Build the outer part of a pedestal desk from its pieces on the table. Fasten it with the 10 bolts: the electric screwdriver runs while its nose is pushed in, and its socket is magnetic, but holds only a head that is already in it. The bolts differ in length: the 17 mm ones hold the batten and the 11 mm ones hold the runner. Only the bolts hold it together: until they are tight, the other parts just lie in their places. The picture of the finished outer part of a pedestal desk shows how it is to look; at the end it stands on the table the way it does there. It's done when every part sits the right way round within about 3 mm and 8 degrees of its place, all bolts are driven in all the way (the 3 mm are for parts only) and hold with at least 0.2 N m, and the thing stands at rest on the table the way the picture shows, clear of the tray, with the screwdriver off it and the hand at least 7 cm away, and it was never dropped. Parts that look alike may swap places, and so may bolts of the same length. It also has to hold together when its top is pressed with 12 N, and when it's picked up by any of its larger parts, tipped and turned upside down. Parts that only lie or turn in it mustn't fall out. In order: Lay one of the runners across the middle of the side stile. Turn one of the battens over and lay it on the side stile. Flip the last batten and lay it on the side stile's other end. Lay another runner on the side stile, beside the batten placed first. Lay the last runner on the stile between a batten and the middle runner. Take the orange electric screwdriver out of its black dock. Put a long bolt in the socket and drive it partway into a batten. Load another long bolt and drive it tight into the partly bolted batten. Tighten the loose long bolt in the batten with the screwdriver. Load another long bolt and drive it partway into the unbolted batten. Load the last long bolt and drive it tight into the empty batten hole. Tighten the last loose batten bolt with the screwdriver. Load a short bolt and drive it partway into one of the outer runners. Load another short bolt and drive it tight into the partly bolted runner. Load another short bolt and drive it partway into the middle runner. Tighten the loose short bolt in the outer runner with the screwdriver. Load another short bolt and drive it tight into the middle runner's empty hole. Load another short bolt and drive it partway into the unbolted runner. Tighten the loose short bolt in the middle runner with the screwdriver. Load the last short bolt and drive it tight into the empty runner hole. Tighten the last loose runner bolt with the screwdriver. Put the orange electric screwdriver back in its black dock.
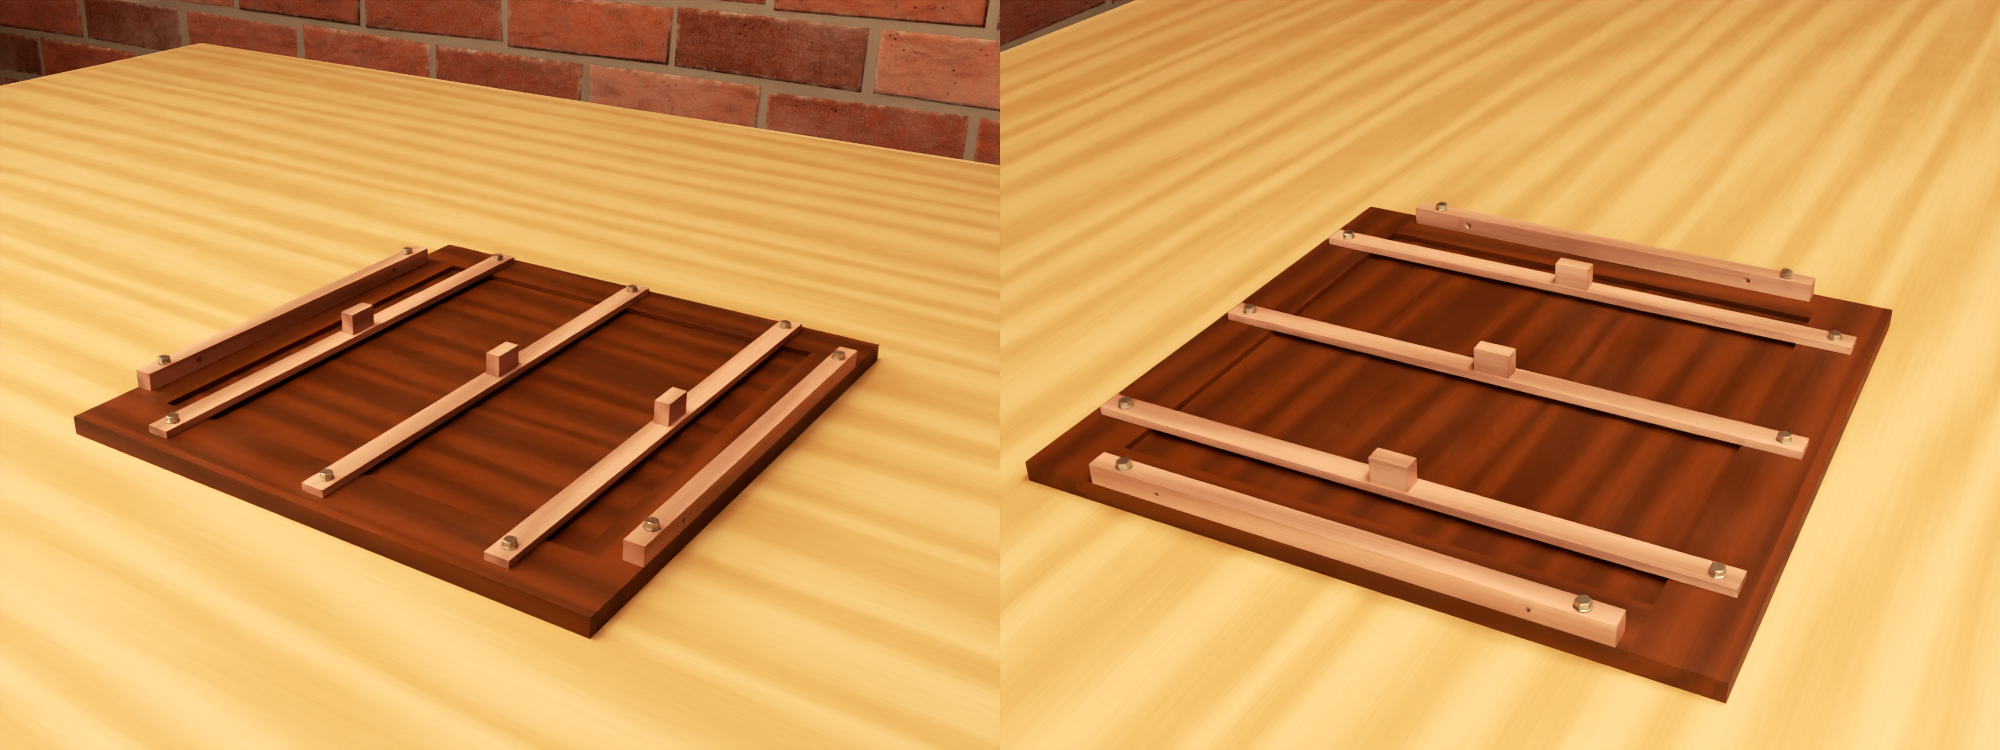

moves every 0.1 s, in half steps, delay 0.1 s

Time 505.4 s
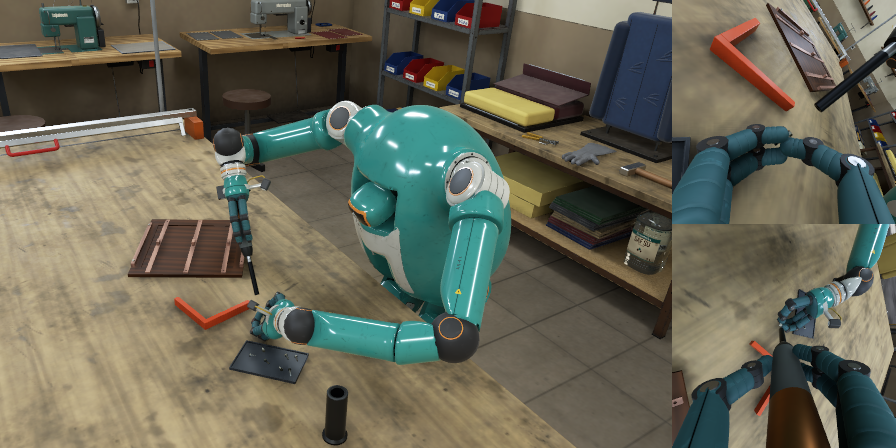C528 R458679567523579443505440420019t500481644i512517646m488519646e449663669 L471716544459547579543434562000t500505629i512496631m488496630e565676476

R500500500489468521500
R500500500495482512500
hold
hold
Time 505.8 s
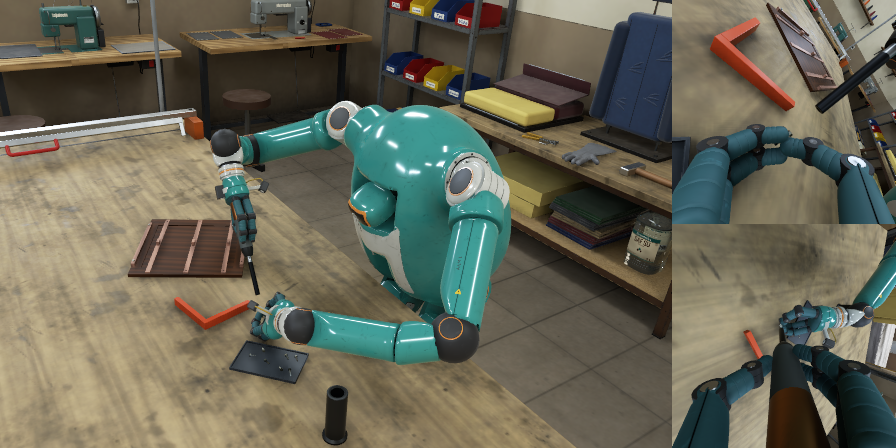C528 R458679567525578442535437431019t500481644i512517646m488519646e449664669 L471716544459547579543434562000t500505629i512496631m488496630e565676476

hold
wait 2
Lt500497498i500503498m500502498
L499496502
L496492507m500502499
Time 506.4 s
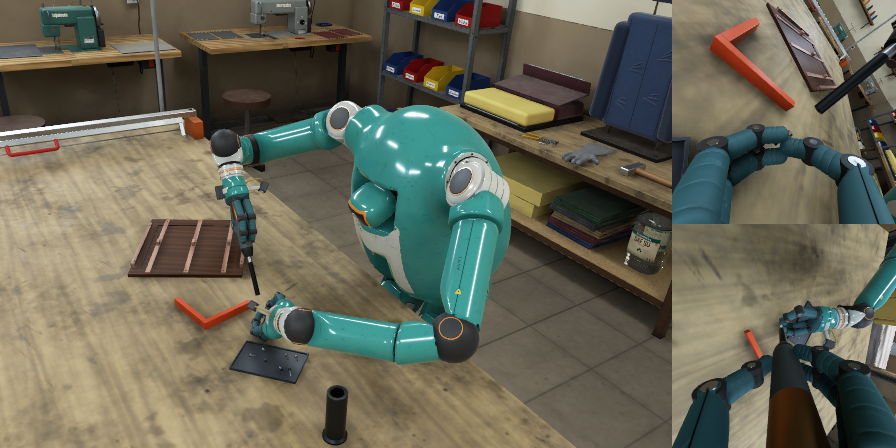C528 R458679567525578443536437431019t500481644i512517646m488519646e449664669 L470716544459547579543434562000t500505629i512496631m488497630e564676476

L495488512
L495488514500502500500
L495486512
L496488507
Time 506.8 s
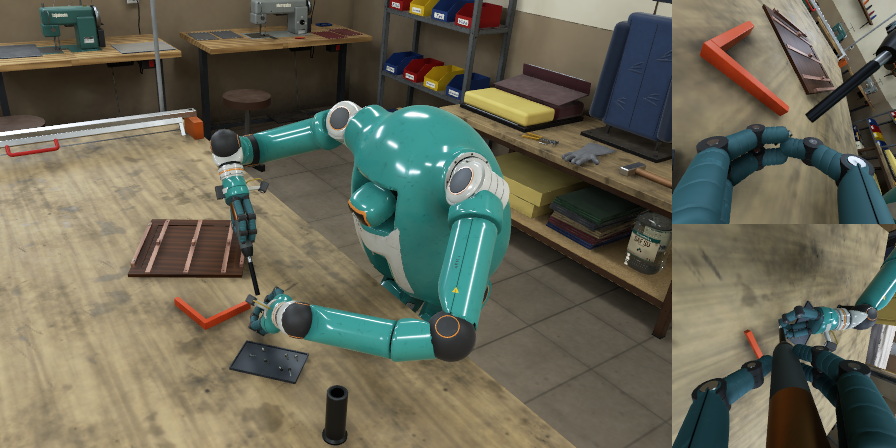C528 R458679567525578443535437431019t500481644i512517646m488519646e449664669 L469713546460547579544434561000t500505629i512496631m488497630e562675476

L497492505
hold
L500498500
hold
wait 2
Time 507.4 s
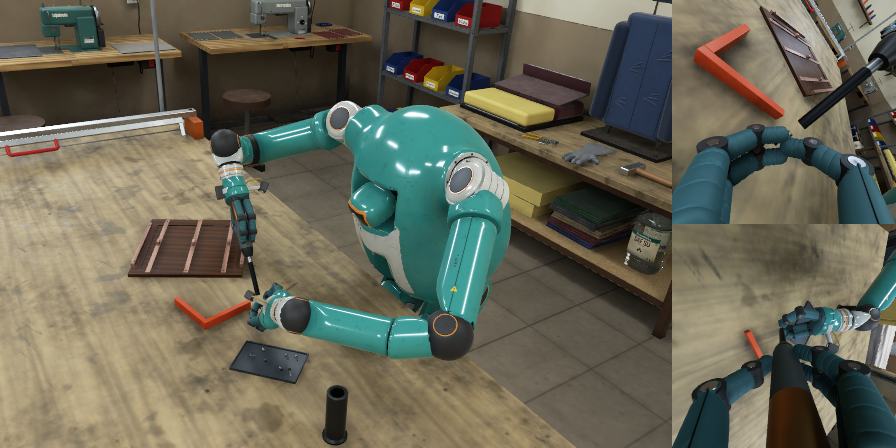C528 R458679567525578443535437431019t500481644i512517646m488519646e449664669 L469712547460547579544434561000t500505629i512496631m488497630e562674476

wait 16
R501502498
R504508493
R504510493
R503508495
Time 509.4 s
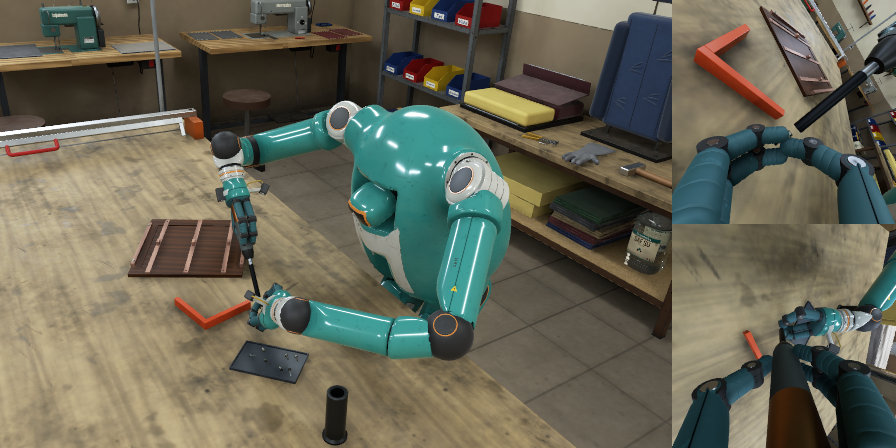C528 R458680566525578443535437431019t500481644i512517646m488519646e449665668 L469712547460547579544434561000t500505629i512496631m488497630e562674476

R501506498 L500498500
R500504498
R500502498499498502500
R498502499497492505500
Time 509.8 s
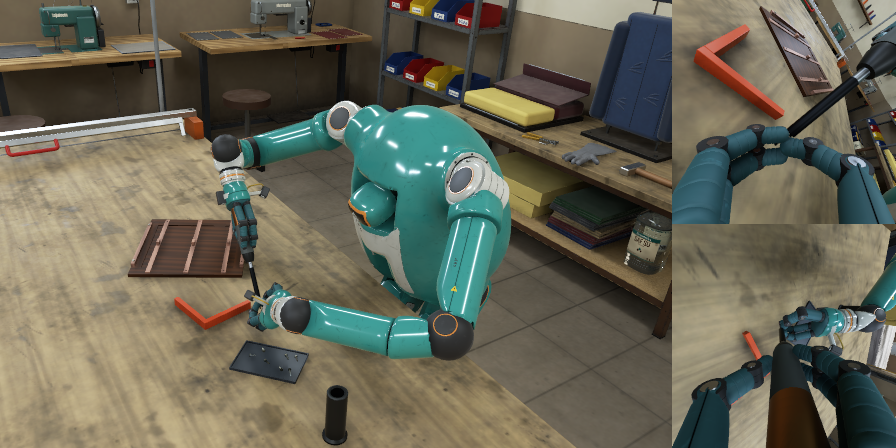C528 R458682565525578443536437431019t500481644i512517646m488519646e449665668 L469712547460547579544434561000t500505629i512496631m488497630e562674476

R498500499495484512500
R499498496492474516500
R501498496489466521500
R501498498488462526500
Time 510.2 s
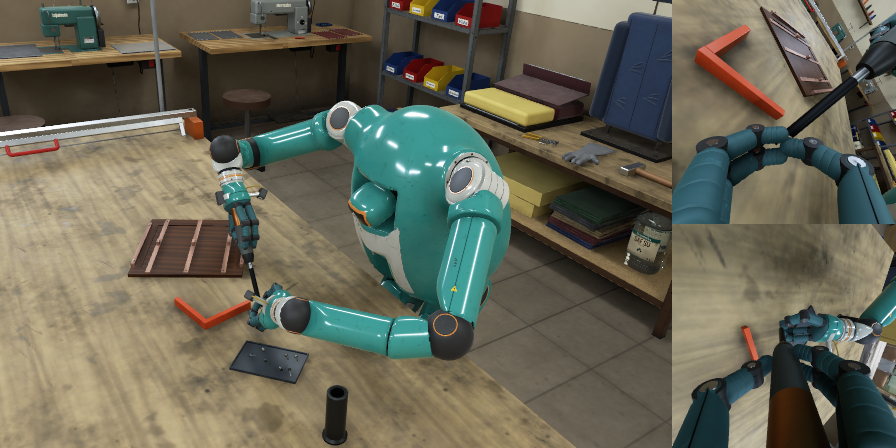C528 R458682565527577443552438441019t500481644i512517646m488519646e449665667 L469712547460547579544434561000t500505629i512496631m488497630e562674476

R502498500486460528500
R502498501484458529500
R501500504488470519500 L500500502
R497502503497490505500
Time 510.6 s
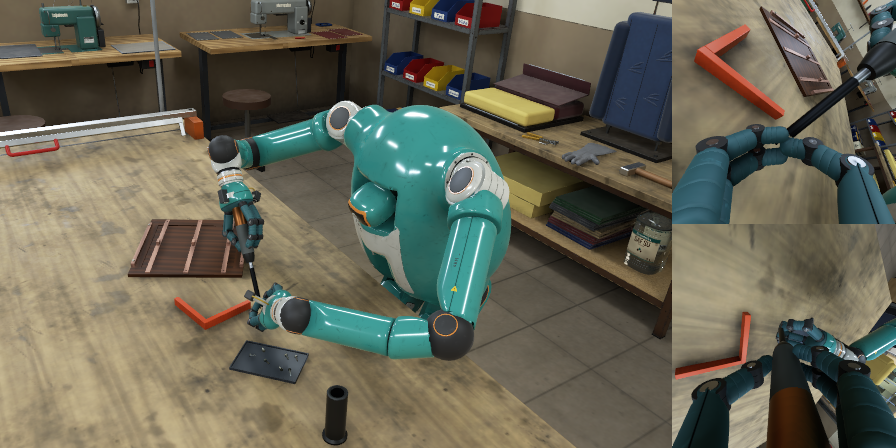C528 R459682565528577443578447466019t500481644i512517646m488519646e449665667 L469712547460547579544434561000t500505629i512496630m488497630e562674476

R496502499504512491500 L500500500498500500500
R500500498510530481500
R502498500513540476500
R504498499514542474500 Lm500502499
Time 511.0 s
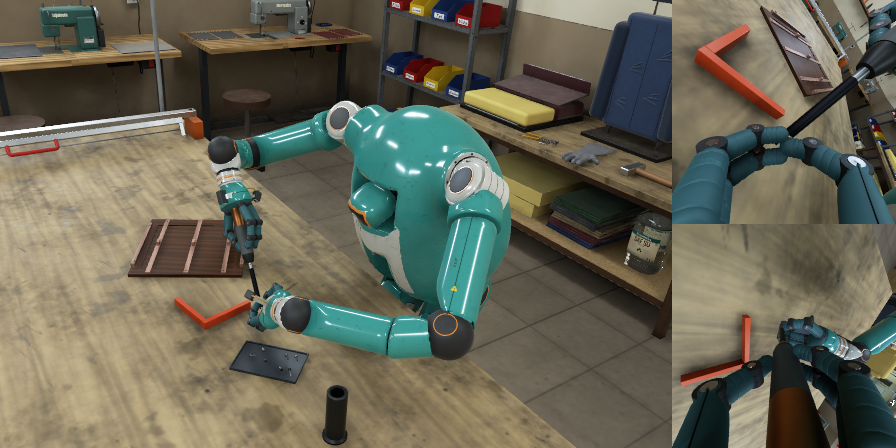C528 R458682565527577443565441451019t500482644i512517646m488519646e449665667 L469712547460547579544435562000t500505629i512496631m488497630e562674475

R504498501514542474500 Lt500497498i500504498m500503499
R502500501512540474500 Lt500496498
R500502502512540474500 Lt500498498m500502499
R500500502512542474500
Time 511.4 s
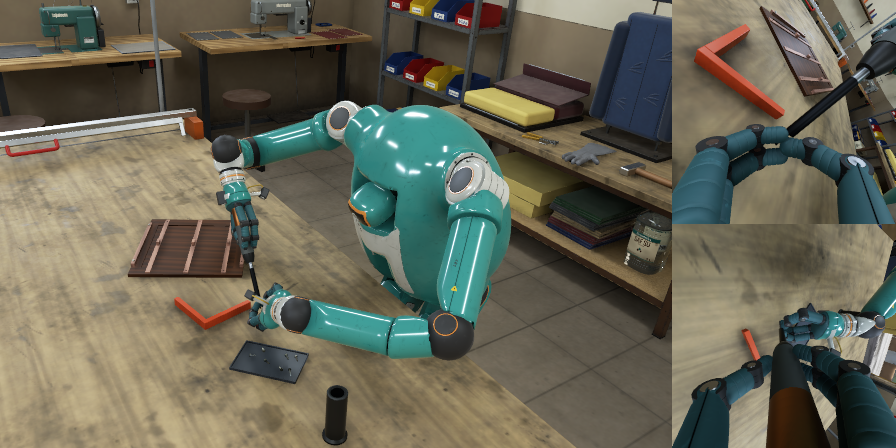C528 R459682565525578443538437432019t500481644i512517646m488519646e449665668 L469712547460547579544435562000t500505629i512496631m488497630e562674475

R502500500512540474500
R501498498514540474500
R501498498514542474500 Lt500497499
R501498498512542474500
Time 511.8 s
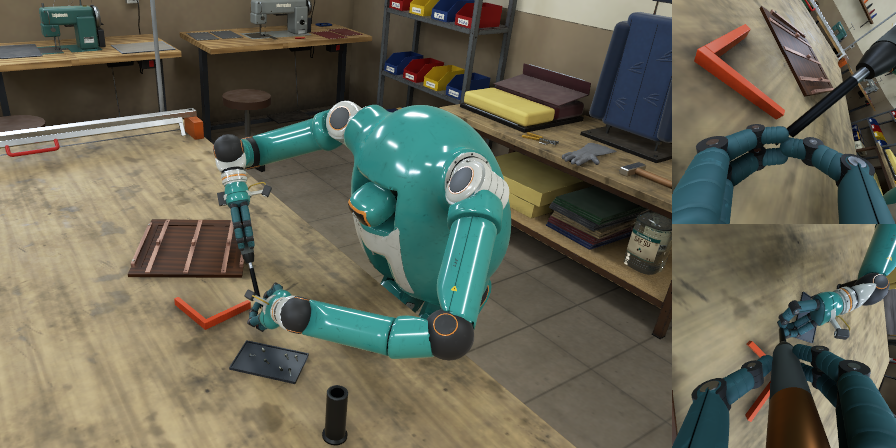C528 R459682565522579443497442418019t500481644i512517646m488519646e449665667 L469712547460547579544435562000t500505629i512496631m488497630e562674475

R502498500512540474500
R502498500514540474500 Lt500497498
R502498500514540474500
R502498500512540474500
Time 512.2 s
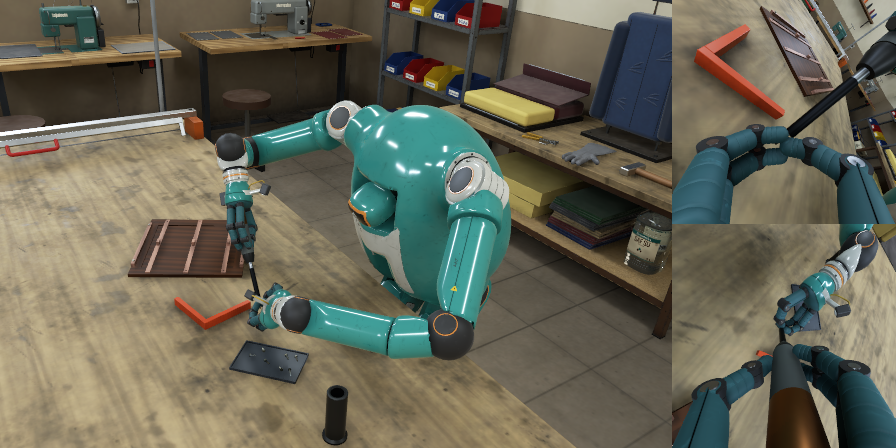C528 R459682565521581445461455419019t500481644i512517646m488519646e448664666 L469712547460547579544435562000t500505629i512496631m488497630e562674475

R502498500508530482500 Lm500503498
R500498500504514493500 Lm500502499
hold
hold
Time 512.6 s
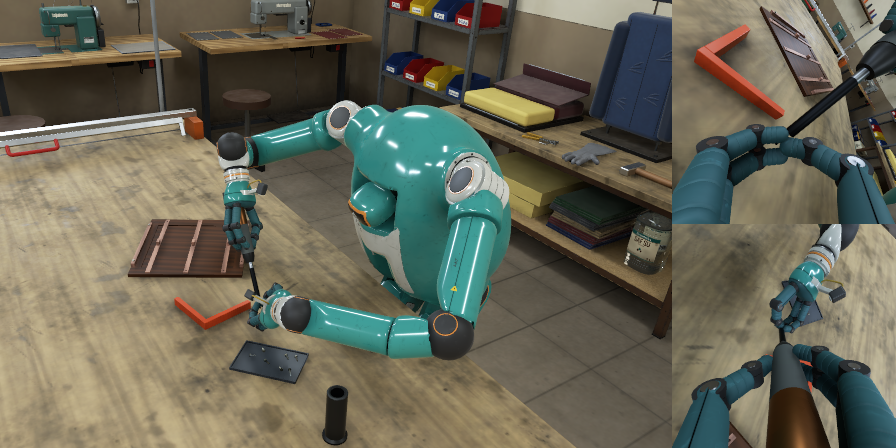C528 R459681565520581445447462424019t500481644i512517646m488519646e448664665 L469712547460547579544435562000t500505629i512496631m488497630e562674475

R500500500
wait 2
L500500500
L500502498t500498498
L501504498i500503498
L503506495m500501499
L504510493t500498499
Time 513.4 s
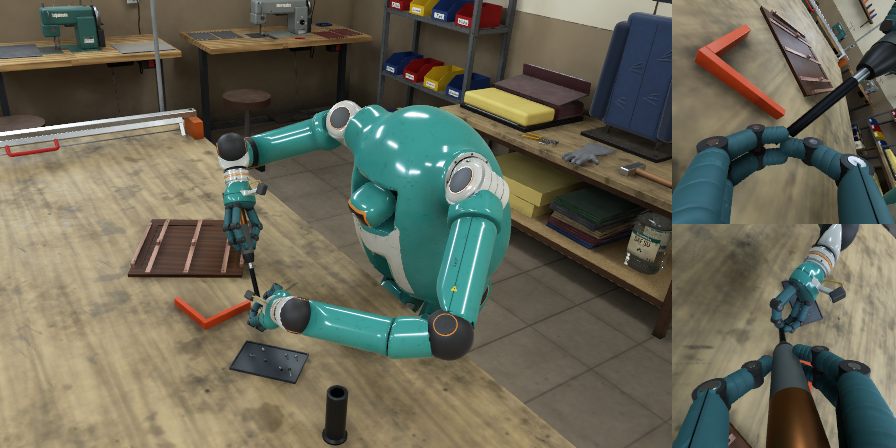C528 R459682565520581445447462424019t500481644i512517646m488519646e448664665 L469712547460547579544435562000t500505629i512496631m488497630e562674476

L506514490i500502499
L508516490
L506516490
L504512493
